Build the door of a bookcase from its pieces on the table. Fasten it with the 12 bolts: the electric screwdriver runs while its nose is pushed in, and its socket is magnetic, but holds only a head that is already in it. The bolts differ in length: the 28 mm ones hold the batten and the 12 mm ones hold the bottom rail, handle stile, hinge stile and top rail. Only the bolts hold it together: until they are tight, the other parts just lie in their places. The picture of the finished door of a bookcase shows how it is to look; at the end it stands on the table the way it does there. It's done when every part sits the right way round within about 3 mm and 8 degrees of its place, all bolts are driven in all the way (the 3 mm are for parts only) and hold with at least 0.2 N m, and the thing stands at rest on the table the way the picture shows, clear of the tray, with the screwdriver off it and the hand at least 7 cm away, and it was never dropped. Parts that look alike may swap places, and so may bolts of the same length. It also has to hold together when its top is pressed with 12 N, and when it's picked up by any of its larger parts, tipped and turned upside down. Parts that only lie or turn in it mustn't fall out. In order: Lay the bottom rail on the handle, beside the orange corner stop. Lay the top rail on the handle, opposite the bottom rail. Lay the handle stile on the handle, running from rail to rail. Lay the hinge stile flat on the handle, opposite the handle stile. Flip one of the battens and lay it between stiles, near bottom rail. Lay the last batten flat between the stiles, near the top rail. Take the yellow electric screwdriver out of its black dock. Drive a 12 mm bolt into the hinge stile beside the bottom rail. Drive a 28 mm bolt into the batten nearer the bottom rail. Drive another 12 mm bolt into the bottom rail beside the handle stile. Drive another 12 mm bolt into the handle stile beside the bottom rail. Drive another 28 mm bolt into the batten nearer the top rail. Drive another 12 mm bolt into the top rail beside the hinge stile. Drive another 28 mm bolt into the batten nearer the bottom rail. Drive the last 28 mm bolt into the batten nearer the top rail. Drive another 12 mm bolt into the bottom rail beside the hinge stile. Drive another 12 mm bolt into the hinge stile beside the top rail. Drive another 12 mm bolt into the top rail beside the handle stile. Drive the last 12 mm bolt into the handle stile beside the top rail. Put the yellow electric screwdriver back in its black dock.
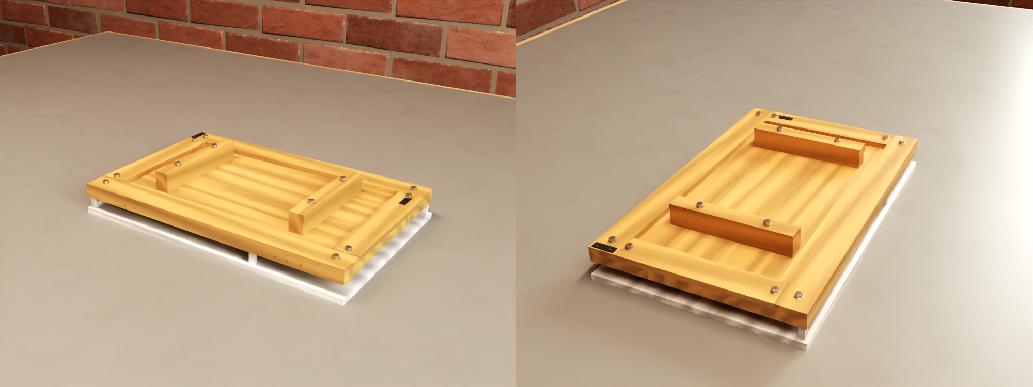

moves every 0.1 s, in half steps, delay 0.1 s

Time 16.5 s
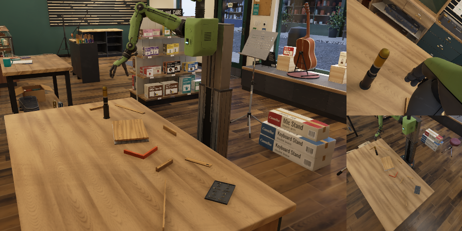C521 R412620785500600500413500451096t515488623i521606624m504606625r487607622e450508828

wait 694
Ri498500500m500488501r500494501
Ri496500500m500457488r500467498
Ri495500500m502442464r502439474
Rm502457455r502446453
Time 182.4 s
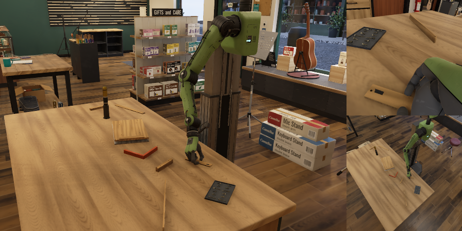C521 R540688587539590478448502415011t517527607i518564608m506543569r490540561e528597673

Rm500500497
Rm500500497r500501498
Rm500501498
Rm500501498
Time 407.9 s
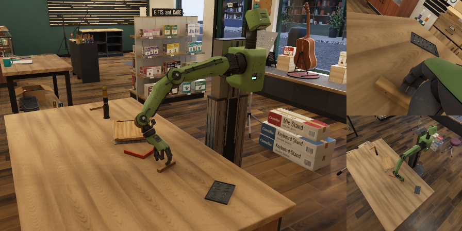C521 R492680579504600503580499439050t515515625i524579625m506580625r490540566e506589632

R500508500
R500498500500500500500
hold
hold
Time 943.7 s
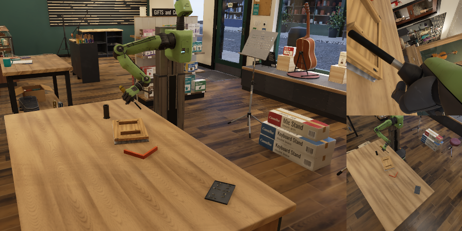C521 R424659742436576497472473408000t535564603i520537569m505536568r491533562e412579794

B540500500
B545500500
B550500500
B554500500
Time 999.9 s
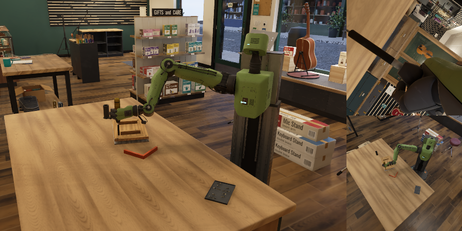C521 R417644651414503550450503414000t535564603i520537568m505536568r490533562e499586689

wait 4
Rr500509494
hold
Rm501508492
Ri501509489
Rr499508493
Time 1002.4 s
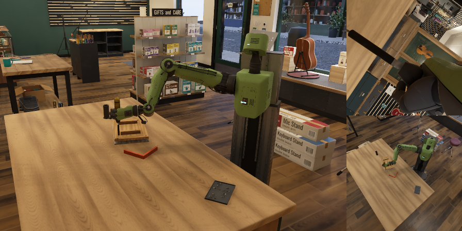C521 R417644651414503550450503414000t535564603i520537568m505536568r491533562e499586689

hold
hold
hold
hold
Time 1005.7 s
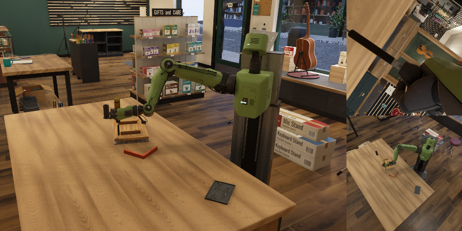C521 R417644651414503550450503414000t535564603i520537568m505536568r491533562e499586689

hold
hold
Rm500508491
Ri501510489
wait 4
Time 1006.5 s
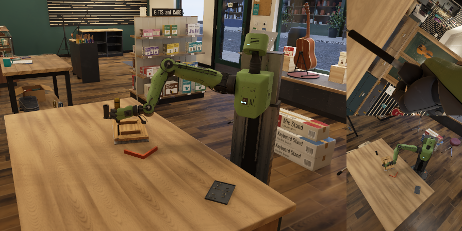C521 R417644651414503550450503414000t535564603i520537568m505536568r491533562e499586689

hold
Rm499508491
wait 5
Rm500508491
Rr500509494
hold
hold
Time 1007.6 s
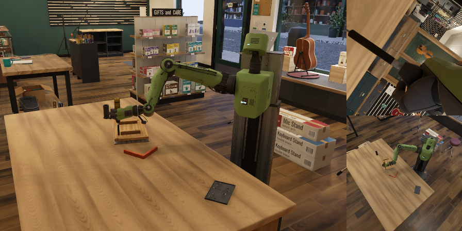C521 R417644651414503550450503414000t535564603i520537568m505536568r491533562e499586689

hold
Rr499508493
Ri501509489
hold
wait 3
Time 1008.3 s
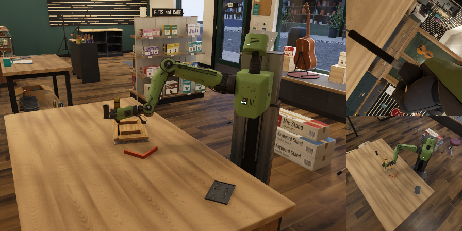C521 R417644651414503550450503414000t535564603i520537568m505536568r491533562e499586689

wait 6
Rm501508491
hold
hold
hold
Rm500508491
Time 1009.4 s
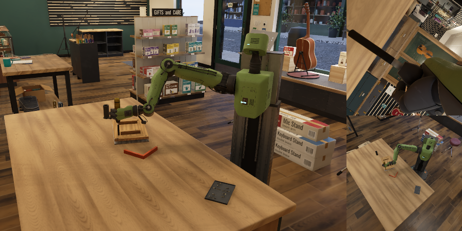C521 R417644651414503550450503414000t535564603i520537568m506536568r491533562e499586689

Rr499508493
hold
hold
Rm499508491
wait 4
Ri501509488
hold
hold
hold
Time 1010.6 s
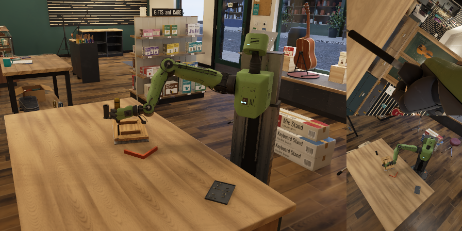C521 R417644651414503550450503414000t535564603i520537568m505536568r491533562e499586689

Rm500508491
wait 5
Ri501509489
Rm501508491
hold
hold
hold
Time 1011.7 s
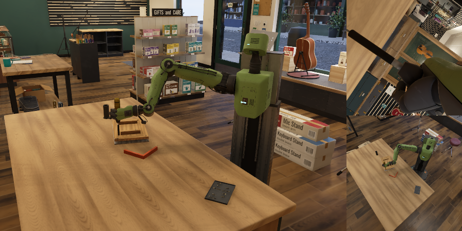C521 R417644651414503550450503414000t535564603i520537568m506536568r491533562e499586689

hold
hold
Rm500508490
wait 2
Rm499508491
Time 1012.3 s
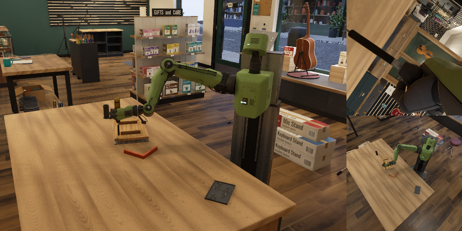C521 R417644651414503550450503414000t535564603i520537568m506536568r491533562e499586689

hold
hold
hold
Ri502509489
Rm500508491
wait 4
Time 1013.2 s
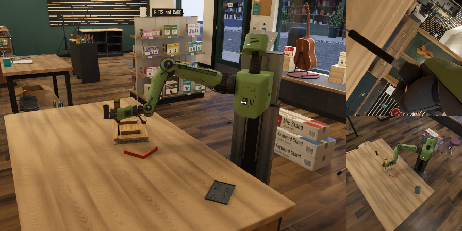C521 R417644651414503550450503414000t535564603i520537568m505536568r491533562e499586689

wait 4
Ri501510489
hold
hold
hold
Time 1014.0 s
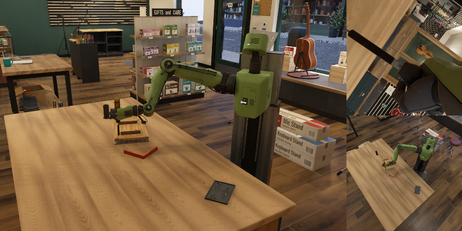C521 R417644651414503550450503414000t535564603i520537568m505536568r491533562e499586689

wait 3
Rr499509494
Rm501508492
hold
hold
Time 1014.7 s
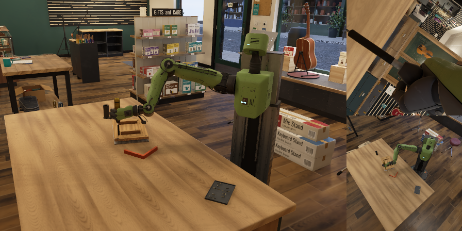C521 R417644651414503550450503414000t535564603i520537568m506536568r491533562e499586689

Rm500508491
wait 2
Rr500508493
hold
R502500504
R505506511499502498500i501509489
R508510519498504496500m499508491
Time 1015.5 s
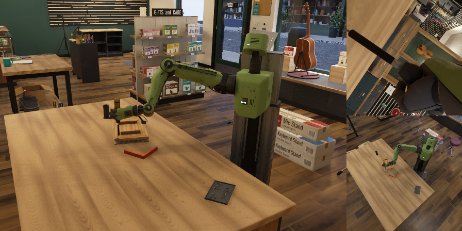C521 R417644651414503551450503414000t535564603i520537568m506536568r491533562e499586689

R506506515
Rr499508493
hold
hold
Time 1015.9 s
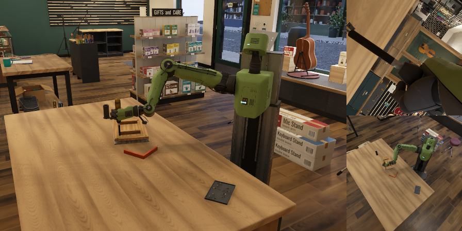C521 R418646653415504552448504415000t535564603i520537568m505536568r491533562e499587692

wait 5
Rm500508491
hold
hold
hold
Ri501509488
hold
Rm500507490r499508493
hold
hold
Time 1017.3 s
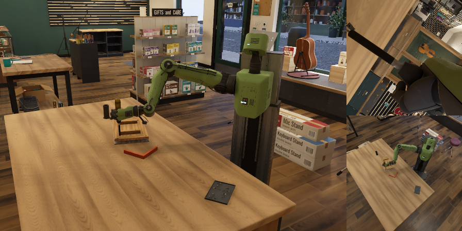C521 R418646653415504552448504415000t535564603i520537568m505536568r491533562e499587692

hold
hold
hold
hold
Rm501508491
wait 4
Ri501510489m500508492
hold
hold
hold
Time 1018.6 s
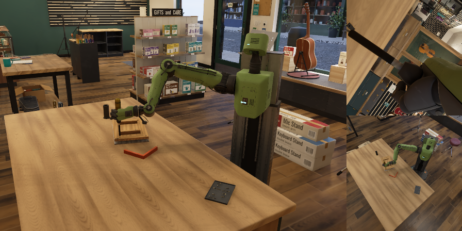C521 R418646653415504552448504415000t535564603i520537568m506536568r491533562e499587692

Rm499508491
Rr499509494
hold
hold
Ri502509489
Rm500508491
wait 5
Rr500508493
hold
hold
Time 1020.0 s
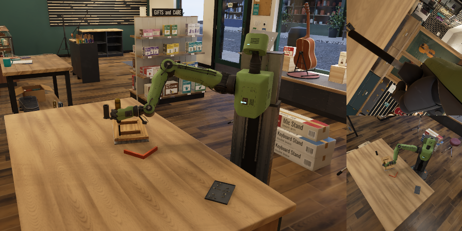C521 R418646653415504552448504415000t535564603i520537568m505536568r491533562e499587692

hold
hold
hold
Ri501509489
Rm501508491r499508493
hold
hold
Rm500508491
hold
hold
hold
hold
hold
Rm499508491
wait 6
Rm500508491
hold
hold
hold
hold
hold
Ri501510489
hold
hold
hold
hold
hold
R503500501r499509494
R503500501500500500500
R503500501
R501500502
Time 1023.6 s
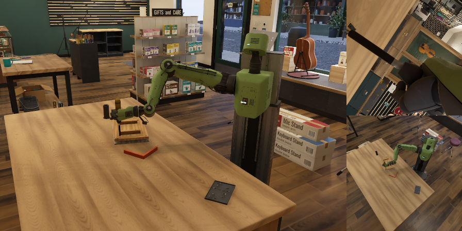C521 R418646653415504552448504415000t535564603i520537568m505536568r491534562e499587691

Rr499508493
Ri501509489m501508491
hold
R503500501
Rm500508491
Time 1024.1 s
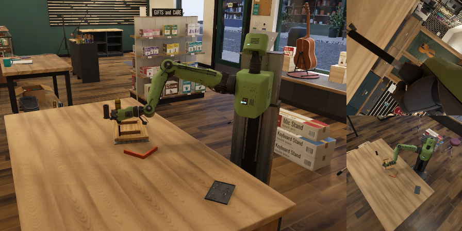C521 R418646653415504552448504415000t535564603i520537568m506536568r490533562e499587691

hold
hold
R501500502
hold
hold
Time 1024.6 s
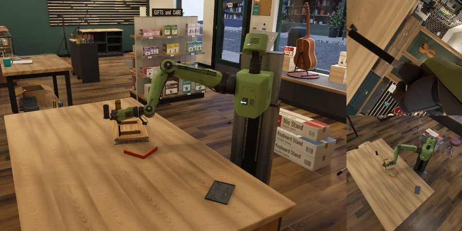C521 R418647653415504552448504415000t535564603i520537568m506536568r490533562e498588691

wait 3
Rm499508491
hold
hold
R502500499
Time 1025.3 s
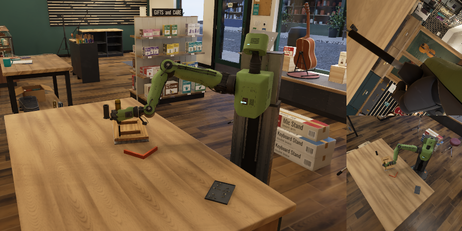C521 R418647653415504552448504415000t535564603i520537568m505536568r490533562e498588691

R502502499
R502504499m500508491
R500504500
R501502502
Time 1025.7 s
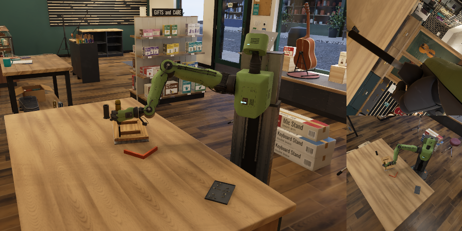C521 R418648653415504552448504415000t535564603i520537568m505536568r490533562e498588690

R501502502r500508493
R499504503
R498506501i502509488
hold
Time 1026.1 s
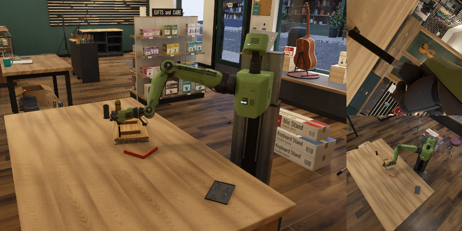C521 R418648653415504552448503415000t535564603i520537568m505536568r491533562e498588689

R498506501
hold
R500506500
hold
Rm501508491
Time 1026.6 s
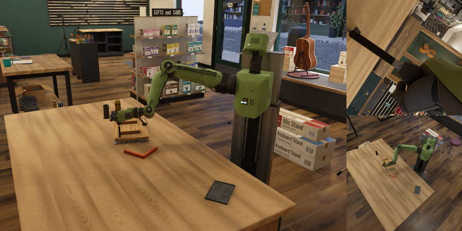C521 R418649654415505552448503415000t535564603i520537568m505536568r491533562e498588689

R499506498i501509489
hold
Rm500508491
Rr499508493
hold
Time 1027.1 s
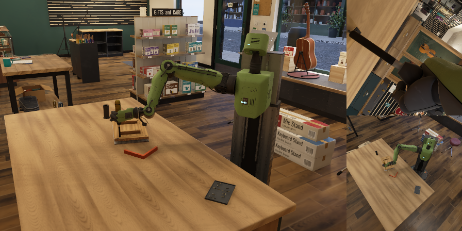C521 R417649654415505552448503414000t535564603i520537568m506536568r491533562e498588689

hold
R499506498
hold
hold
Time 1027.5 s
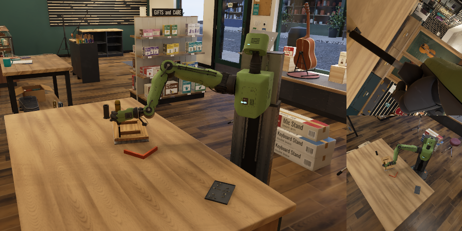C521 R417649654415505552448503414000t535564603i520537568m506536568r491533562e498588689

R500508500
hold
hold
hold
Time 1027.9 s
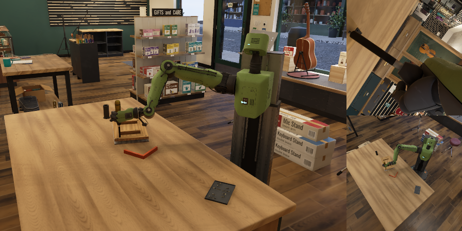C521 R417649654415505552448503414000t535564603i520537568m506536568r491533562e498588689

Rm499508491
hold
hold
Rm500508491
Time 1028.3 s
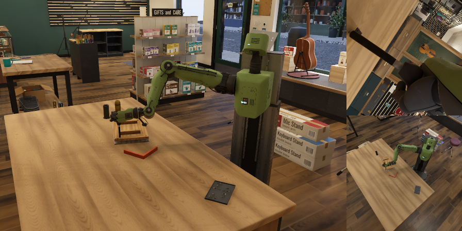C521 R417649654415505552448503414000t535564603i520537568m505536568r491533562e498588689

R499508498
hold
hold
hold
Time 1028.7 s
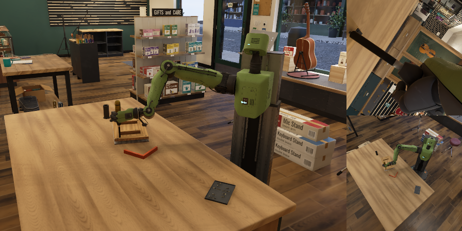C521 R417649653415505552448503414000t535564603i520537568m505536568r491533562e498588688

hold
hold
hold
R500508500r499509494
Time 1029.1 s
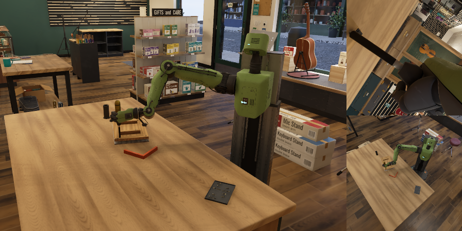C521 R417650653415505552448503414000t535564603i520537568m505536568r491533562e498588688

hold
Rm501508491
hold
Rr500508493
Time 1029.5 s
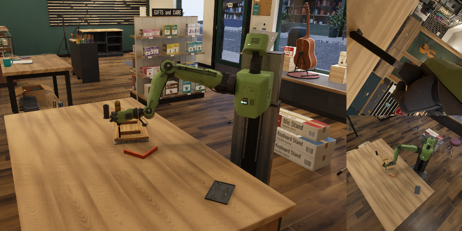C521 R417650654415505552448503414000t535564603i520537568m505536568r490534562e498588688

R499508498
hold
Rm500508491
hold
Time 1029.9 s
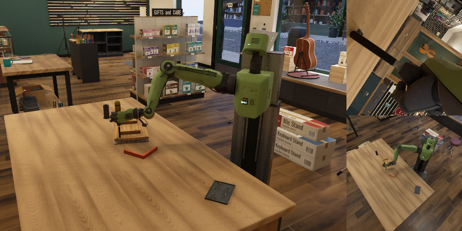C521 R417650653415505552448503414000t535564603i520537568m506536568r491533562e498588688

R500508500
hold
hold
hold
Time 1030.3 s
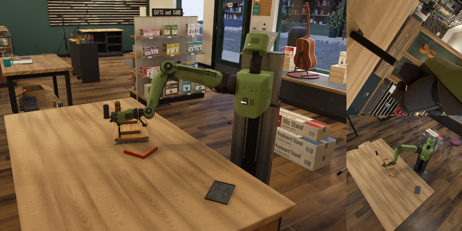C521 R417650654415505552448503414000t535564603i520537568m506536568r491533562e498588688

hold
Rr499508493
R499508498
hold
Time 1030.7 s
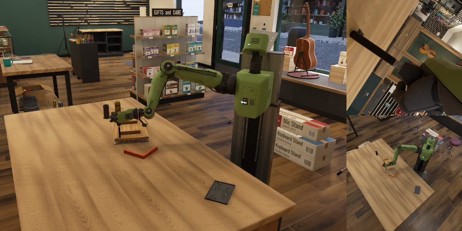C521 R417650654415505552448503414000t535564603i520537568m506536568r491533562e498588688

hold
Ri501509489
R501508502
Rm499507491
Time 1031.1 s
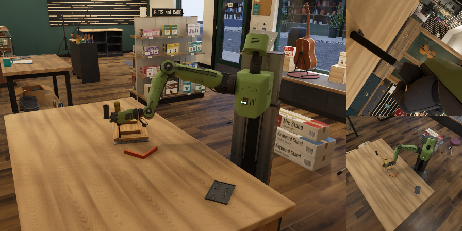C521 R417650653414505551449504414000t535564603i520537568m506536568r490534563e498588687

Rr500507491
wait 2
Rr499507491
Rm500508491
hold
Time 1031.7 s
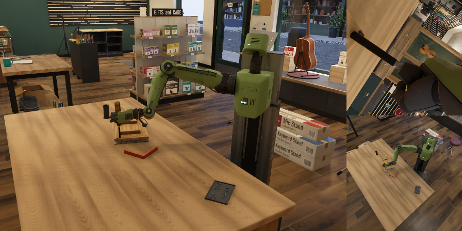C521 R417650653414505551449503414000t535564603i520537568m505536568r490534563e498588688

Rm501508491r500507490
R500506500
R500502500
R502498499
R502498499
R501498502498502501500
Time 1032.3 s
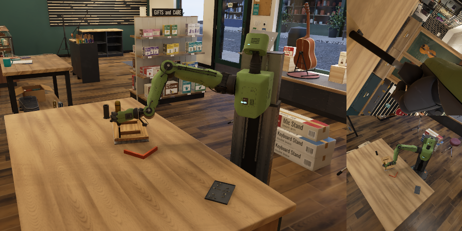C521 R418650653414505552449504414000t535564603i520537568m506536568r491534562e498588689

R495502513489504494500
R490508523480504489500
R487510527475504486500
R488512524475504486500e506522547
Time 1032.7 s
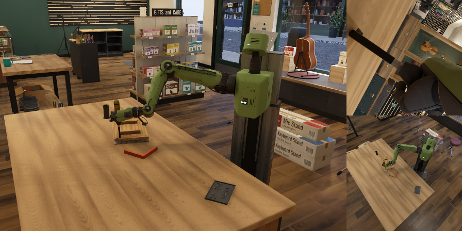C521 R416651656416515552447499415000t535564603i520537568m506536568r491534562e498589693

R489512522478502488500
R489512520479502487500i502509489
R488514518479502487500m499508491
R490514517479500487500
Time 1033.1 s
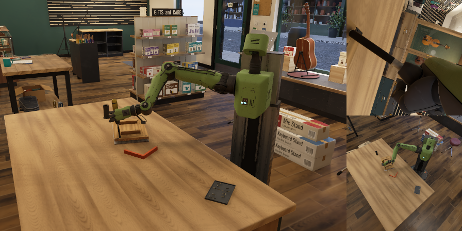C521 R414655661419531550445490417000t535564603i520537568m506536568r491533562e500594703

R492512516480500489500
R493508514484500492500m500508492
R493496509490500496500e513546538
R500484500496500500500e515562537
